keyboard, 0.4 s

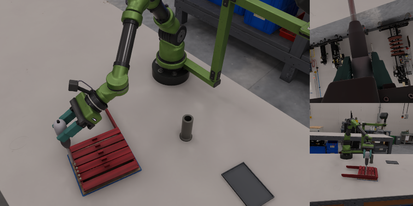R -275 697 542, -77 50 -40, 46 0 -89, 38. Camera 910, 0 73 68, 100 0 0

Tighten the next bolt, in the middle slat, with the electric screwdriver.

> a1 r1 w2 q4 x37
